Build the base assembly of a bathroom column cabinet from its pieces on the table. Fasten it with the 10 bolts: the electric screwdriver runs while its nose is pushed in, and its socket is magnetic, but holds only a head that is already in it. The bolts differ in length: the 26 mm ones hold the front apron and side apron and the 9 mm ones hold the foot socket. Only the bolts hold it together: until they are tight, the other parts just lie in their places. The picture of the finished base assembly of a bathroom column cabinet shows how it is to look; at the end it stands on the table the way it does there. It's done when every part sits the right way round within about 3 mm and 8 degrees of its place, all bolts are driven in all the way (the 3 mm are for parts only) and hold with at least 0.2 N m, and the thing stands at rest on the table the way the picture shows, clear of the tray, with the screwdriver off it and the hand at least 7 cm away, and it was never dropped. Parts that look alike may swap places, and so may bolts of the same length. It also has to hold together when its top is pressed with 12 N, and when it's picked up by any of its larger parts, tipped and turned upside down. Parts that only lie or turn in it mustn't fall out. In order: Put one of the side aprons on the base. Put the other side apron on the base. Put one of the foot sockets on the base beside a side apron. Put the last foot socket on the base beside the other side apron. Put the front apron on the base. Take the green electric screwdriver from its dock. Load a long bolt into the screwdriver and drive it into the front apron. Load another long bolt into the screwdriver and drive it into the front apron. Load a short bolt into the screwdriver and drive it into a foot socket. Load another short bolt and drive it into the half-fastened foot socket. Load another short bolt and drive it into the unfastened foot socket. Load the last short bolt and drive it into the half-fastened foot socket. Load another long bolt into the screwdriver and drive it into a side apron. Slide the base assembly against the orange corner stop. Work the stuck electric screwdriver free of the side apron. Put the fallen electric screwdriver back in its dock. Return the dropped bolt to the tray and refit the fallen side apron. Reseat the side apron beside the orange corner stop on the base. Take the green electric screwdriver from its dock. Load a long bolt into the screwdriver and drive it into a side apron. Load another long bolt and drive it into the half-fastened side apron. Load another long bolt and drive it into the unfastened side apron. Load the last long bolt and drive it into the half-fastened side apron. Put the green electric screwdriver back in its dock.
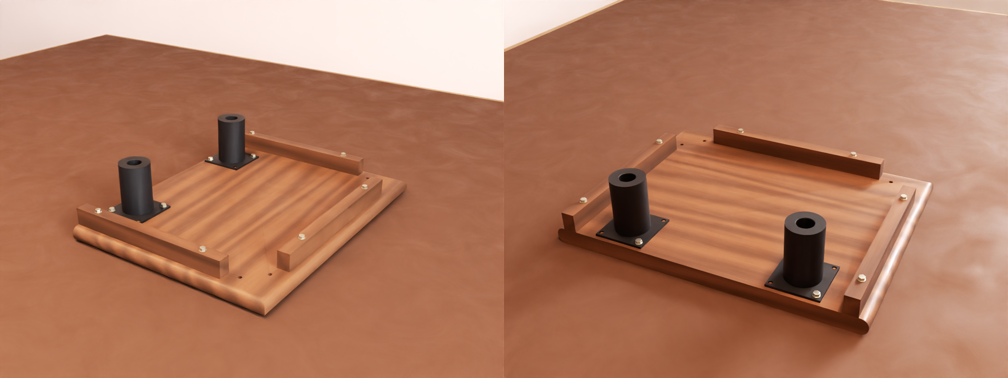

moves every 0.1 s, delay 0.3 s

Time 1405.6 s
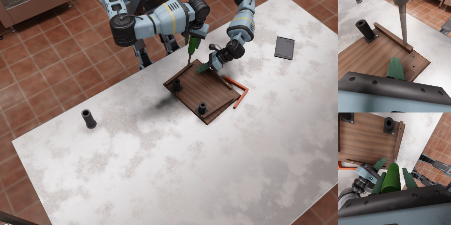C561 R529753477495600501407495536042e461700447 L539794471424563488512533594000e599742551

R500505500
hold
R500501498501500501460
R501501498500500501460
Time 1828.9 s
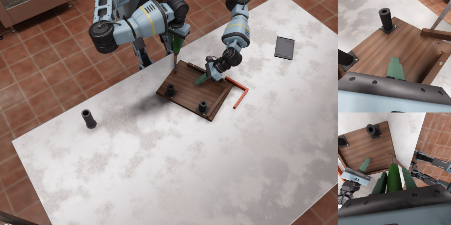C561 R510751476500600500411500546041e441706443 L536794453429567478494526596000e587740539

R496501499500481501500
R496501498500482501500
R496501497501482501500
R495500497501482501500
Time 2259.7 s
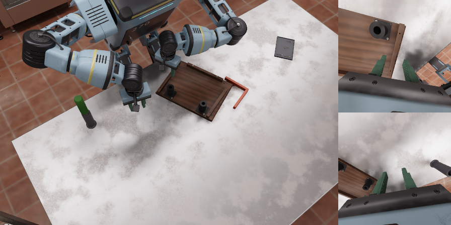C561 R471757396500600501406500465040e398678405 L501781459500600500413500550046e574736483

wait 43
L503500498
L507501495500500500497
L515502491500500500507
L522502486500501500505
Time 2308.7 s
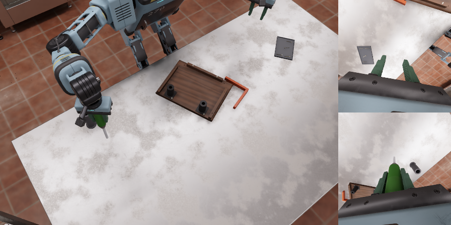C561 R442732372500600500400500504033e401708432 L603736507500600501413500550046e627705576

R515497536501499500500e489494509
R516494535501499500500
R515495535501499500500e493493507
R515495535500498499500 Le500497501
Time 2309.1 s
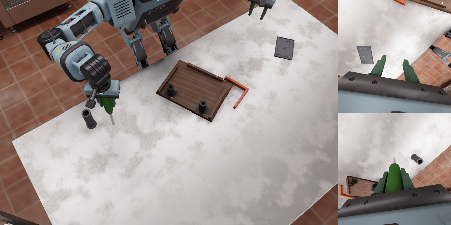C561 R448730388500600500400500503033e394704436 L603737507500600501413499550046e627706576

R514494535e496498504
R515494535501499500500 Le500497501
R514496535501499500500e501499500
R514493531 Le500496502
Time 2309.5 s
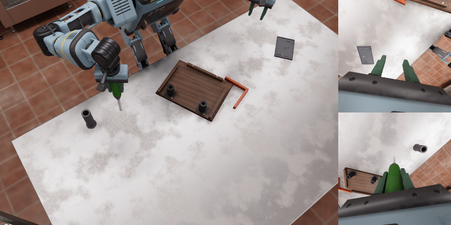C561 R454728403500600500400500500033e391702439 L603736507500600501413500550046e627707576

R510496526501499500500e502500499
R507495518 Le500497501
R504499511e502501499
R503497505 Le500497501
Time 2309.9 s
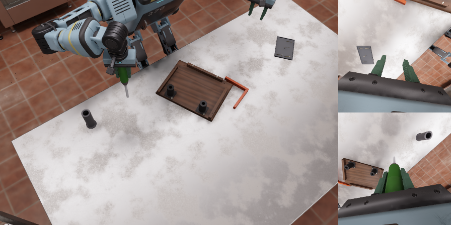C561 R460726418500600501400500499033e392700439 L603736507500600501413500550046e627706576

Re501502499
Le500497501
Re501503499
Le500498501
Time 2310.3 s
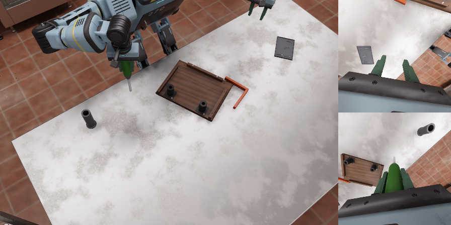C561 R462726422500600501400500499033e392700439 L603736507500600501413500550046e627706576

hold
hold
hold
hold
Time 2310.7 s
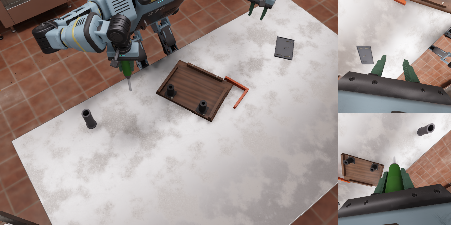C561 R462726422500600501400500499033e392699439 L603736507500600501413499550046e627706576

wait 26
R499499501
R495499502
R489499504
R481499506
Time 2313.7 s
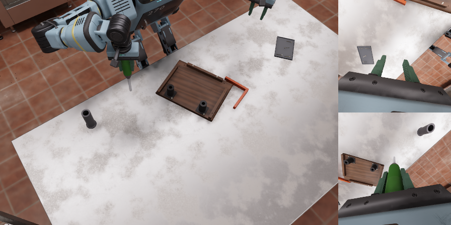C561 R462726422500600502400500499033e392700439 L603736507500600501413499550046e627706576

R475499507
R471499507
R474499507
R484500505
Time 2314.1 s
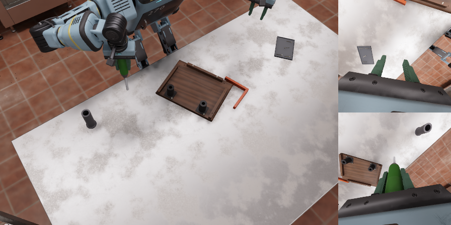C561 R455726424500600501400500499033e386703443 L603736507500600501413499550046e627706576

R492499503
R495499502
R494498502
R493498501e495498506
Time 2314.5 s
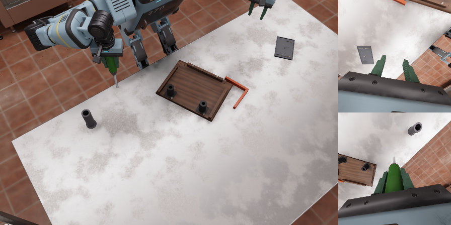C561 R446726426500600501400500498033e380706448 L602736507500600501413499550046e627706576

R494499501
R495499502
R494499502500500501500e496499506
R494498502 Le500503499
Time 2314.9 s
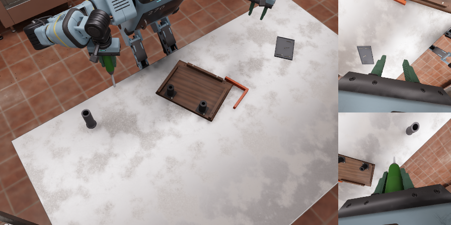C561 R443726427500600501400500499033e378706450 L602736507500600501413499550046e627705577

R495499502e496499506
R495500501
R495498501e496499506
R495500501 Le500504499
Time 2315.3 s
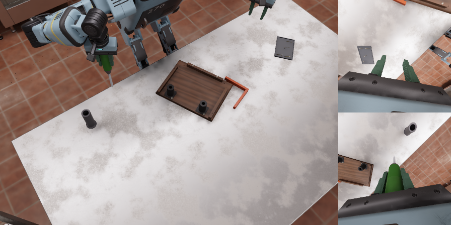C561 R441726428500600501400500498033e376706452 L602737507500600501413499550046e627706576

R496499501
R496500501e497501506
R495499501
R495499502e497499507
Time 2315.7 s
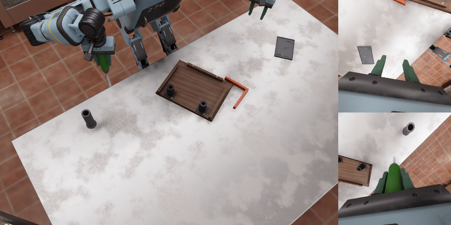C561 R439726428500600501400500498033e375706453 L602736507500600501413499550046e627706576

R495500502 Le501504499
R495499501e495493512
R494499502e492485517 Le501503499
R495503502e494487516
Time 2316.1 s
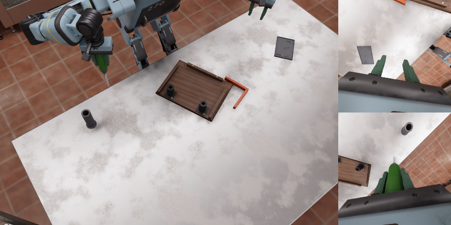C561 R436726429500600501400500498033e373707455 L603736507500600501413499550046e626705577

Re496493513
Re498493510
Re500495507
Re502499504
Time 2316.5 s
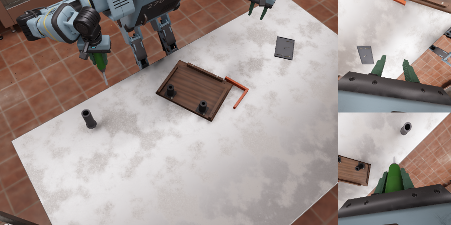C561 R435726429500600501400500499033e371703458 L603737507500600501413499550046e626706576

Re502500504
Re502500504
hold
hold
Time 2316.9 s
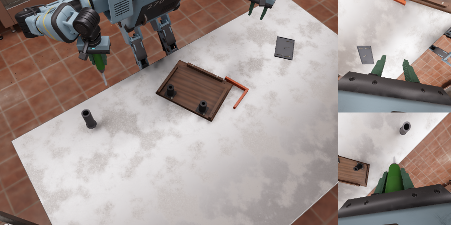C561 R434726429500600501400500498033e370702459 L602736507500600501413499550046e626706576

hold
Re501504498
hold
hold
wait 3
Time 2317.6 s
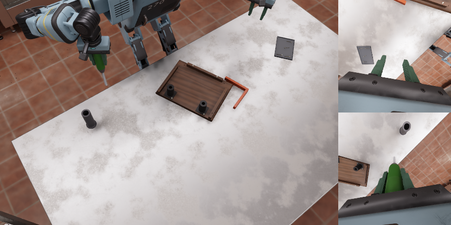C561 R434726429500600501400500498033e371703459 L603736507500600501413499550046e626707576

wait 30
R501499500
hold
R501499500500500499500
hold
R500500500
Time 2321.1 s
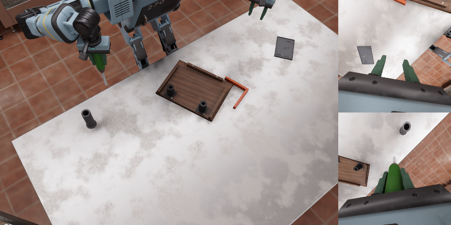C561 R435726429500600501400500498033e371703459 L602736507500600501413499550046e626707576

R501500500500499500500
hold
R502500500e501504498
R502500500500500499500
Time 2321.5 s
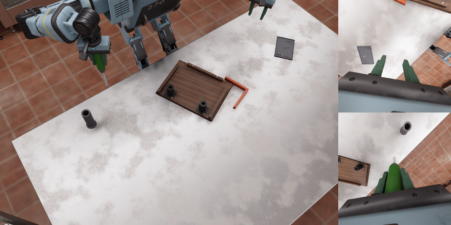C561 R435727429501600501400501498033e371703459 L602736507500600501413499550046e626707576

R502499501
R502499501501499499500
R502501500
R502500500
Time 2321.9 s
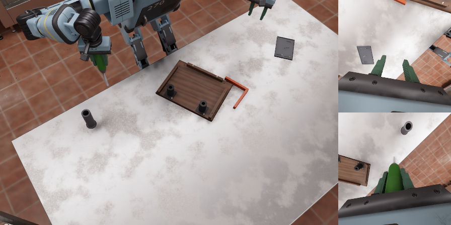C561 R436727429501600502400501498033e371704458 L603736507500600501413499550046e627708576

R503500500500499500500e502504497
R503500500 Le500497501
R502499500500499499500e502503497
R503499500500499499500
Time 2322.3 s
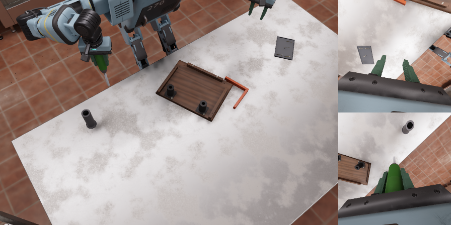C561 R436727429502600503400502496033e372705457 L603736507500600501413499550046e627708576

R503500501
R503499500500499500500
R503500500
R503499500500499500500
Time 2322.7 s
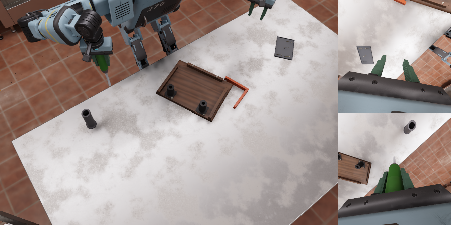C561 R438728429503600503400503495033e372706456 L602736507500600501413499550046e627708576

R503499500500499500500
R503499500500499500500
R502499500500499500500
R502498500
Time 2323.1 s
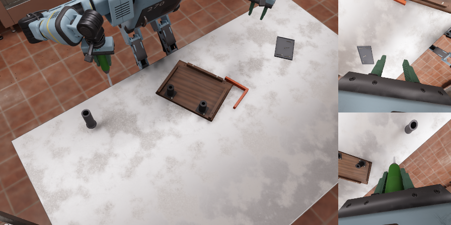C561 R439728429503600503400503493033e373706455 L603736507500600501413499550046e627708576

R502498500500499500500
R502498500499499500500
R502498500499499501500e501496499
R502498500
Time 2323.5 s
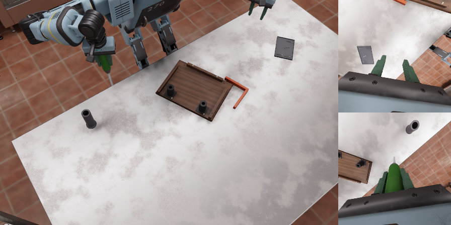C561 R440728429502600503400503492033e374706454 L602736507500600501413499550046e627708576

hold
R501499500500499501500e500497500
R500497500499499501500
R500497500
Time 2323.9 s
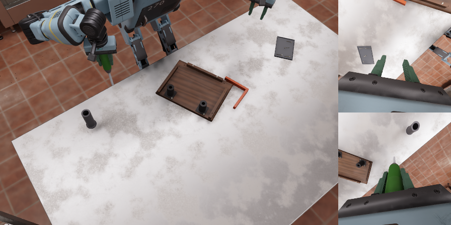C561 R441727429501600502400502491033e375705454 L603736507500600501413499550046e627707576

hold
R499497499499501501500e500496501
Le500503499
R499498500e499496502
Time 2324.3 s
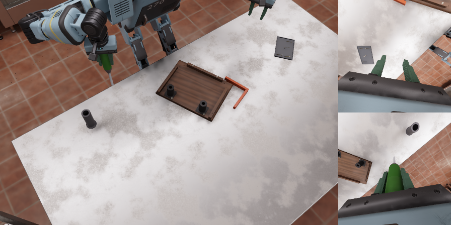C561 R441727429501600501401501490033e375704453 L602737507500600501413499550046e626706576

R498498500500500501500 Le500503499
R498497500e498495503
R498499500500501501500 Le501503499
R497497500e498495504
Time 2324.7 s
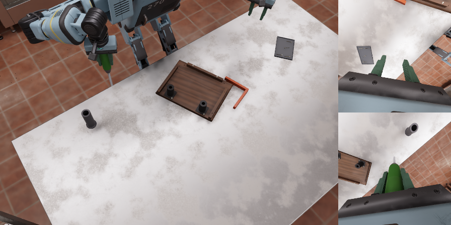C561 R440726429500600500400500491033e375702454 L603736507500600501413500550046e626706576

R497498500500501500500 Le501503499
R497496500499501500500e496492506
R497500501500501501500 Le501506498
R498497499499501500500e496492506
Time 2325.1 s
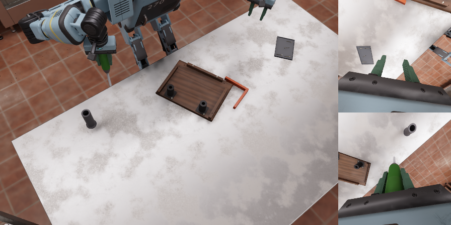C561 R439725429499600500400499492033e374702454 L603736507500600500413500550046e626705576

R497501500500501500500 Le501505498
R497497500e496492507
R497500501501501500500 Le501505498
R498497500e497492506
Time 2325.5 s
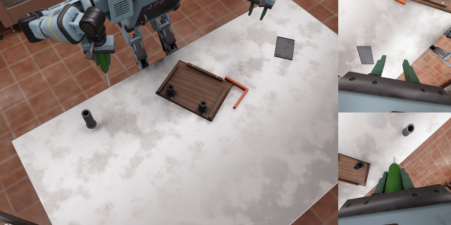C561 R438725428498600499400498493033e373702455 L603735507500600500413500550046e626706576

R497501501500501501500 Le501505498
R498498500499502500500e497493506
R498501501 Le501506498
R498498500500501499500e497494506
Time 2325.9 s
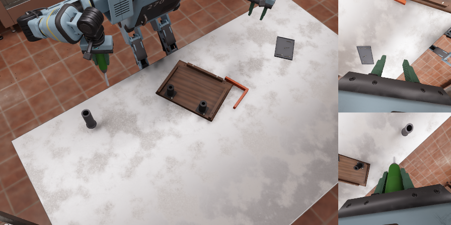C561 R437725429499600500400499495033e372702456 L603735507500600500413500550046e626705576

R498501501 Le501505498
R498498500e497496505
R498501501501501500500 Le501505498
R499498500e498496504
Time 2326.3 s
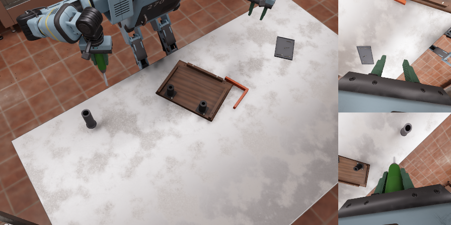C561 R436725429499600500400499497033e372702458 L603735507500600500413500550046e626706576

R499501500 Le500505499
R499498500
R499502501
R499498500500501499500
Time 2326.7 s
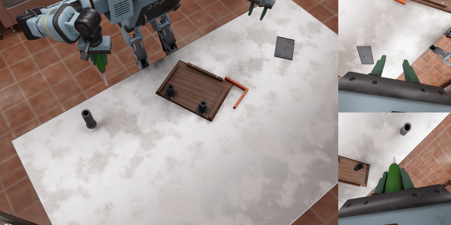C561 R435725429499600500400499498033e371702458 L603735507500600500413500550046e626706576

R499500500
hold
hold
R500499501
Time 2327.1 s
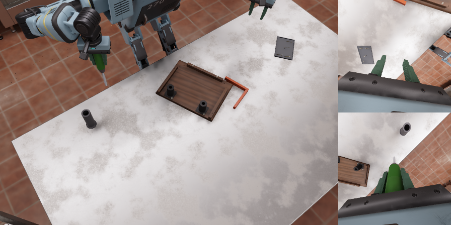C561 R435726429500600501400500499033e370702459 L603736507500600501413499550046e626707576

hold
hold
hold
hold
hold
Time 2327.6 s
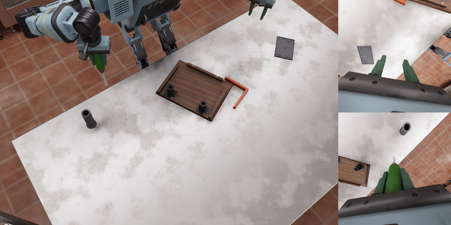C561 R434726429500600501400500499033e370702459 L602736507500600501413499550046e626707576

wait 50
R501499499
R504500496
R508501491
R514502484
R519502478
R521502475e519499478
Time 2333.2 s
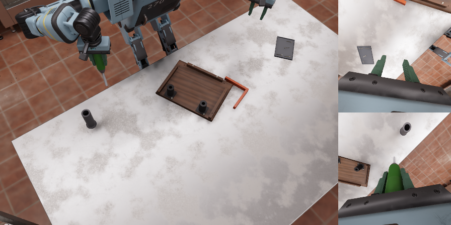C561 R436727428500600501400500499033e372703457 L602736507500600501413499550046e626707576

R521502474
R519502476e517494483
R517503480 Le501504499
R512500486e510493491
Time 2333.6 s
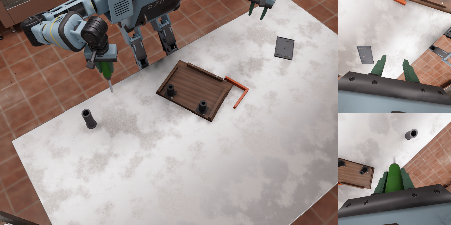C561 R444728418500600501400500499033e381703447 L603736507500600501413500550046e626706576

R507500493 Le501505498
R504496496e500491500
Le501505498
Re498495502
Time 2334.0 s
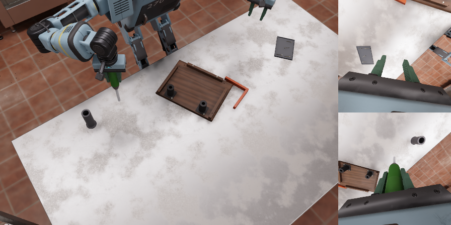C561 R450728410500600501400500499033e386701442 L603736507500600500413500550046e626706576

Le501505498
R500496500e498495502
Le501505499
Re498495502
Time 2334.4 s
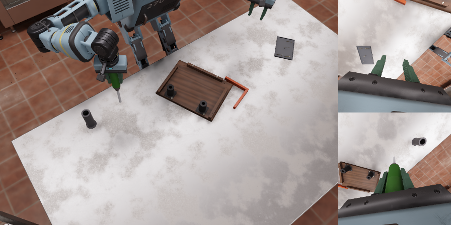C561 R451729410500600501400500499033e386701442 L603736507500600500413500550046e626706576

Le501505498
Re498495502
Le500505498
Re498495502
